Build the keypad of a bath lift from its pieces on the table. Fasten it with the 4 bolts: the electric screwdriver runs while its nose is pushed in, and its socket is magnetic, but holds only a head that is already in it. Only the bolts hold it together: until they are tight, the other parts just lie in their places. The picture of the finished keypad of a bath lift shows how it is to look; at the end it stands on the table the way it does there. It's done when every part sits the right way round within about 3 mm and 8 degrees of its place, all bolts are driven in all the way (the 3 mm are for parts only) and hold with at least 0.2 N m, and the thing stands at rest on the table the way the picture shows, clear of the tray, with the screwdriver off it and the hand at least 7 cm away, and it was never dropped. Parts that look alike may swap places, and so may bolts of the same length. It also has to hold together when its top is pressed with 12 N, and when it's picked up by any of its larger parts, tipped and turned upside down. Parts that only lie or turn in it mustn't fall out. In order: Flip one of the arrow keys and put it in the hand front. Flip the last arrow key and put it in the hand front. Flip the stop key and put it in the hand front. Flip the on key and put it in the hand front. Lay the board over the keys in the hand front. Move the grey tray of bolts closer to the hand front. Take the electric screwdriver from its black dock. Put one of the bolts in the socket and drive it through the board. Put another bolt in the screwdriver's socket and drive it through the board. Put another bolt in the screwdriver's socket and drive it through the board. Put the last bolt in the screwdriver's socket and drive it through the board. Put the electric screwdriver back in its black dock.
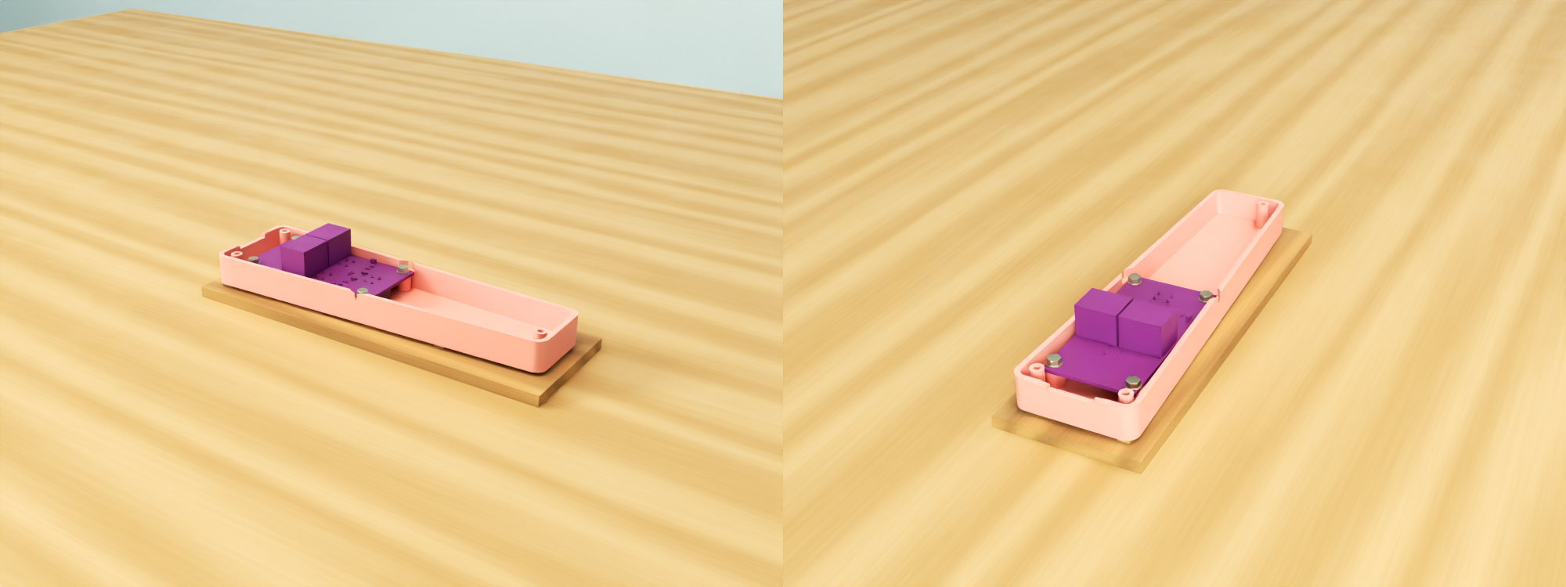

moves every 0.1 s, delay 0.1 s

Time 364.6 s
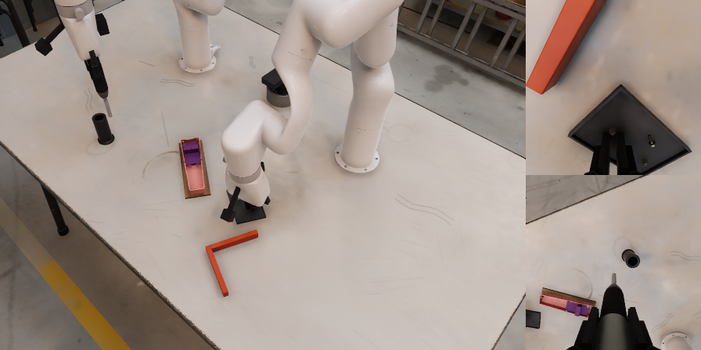C549 R395679492500600500454500589030e443607587 L491743437509598515414500551007e545610474

hold
hold
hold
hold
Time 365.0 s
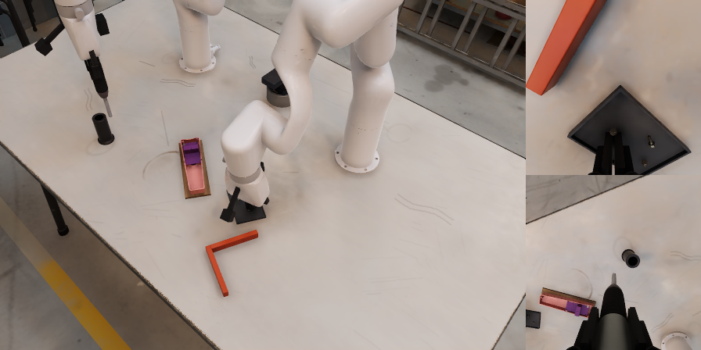C549 R395679492500600500454500589030e443607587 L491744437509598515414500551002e545610474

hold
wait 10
R502499499500501500500 L501500500
R511498494500503500500 L501489500501502501500
R522496488500506500500 L501477500503505503500
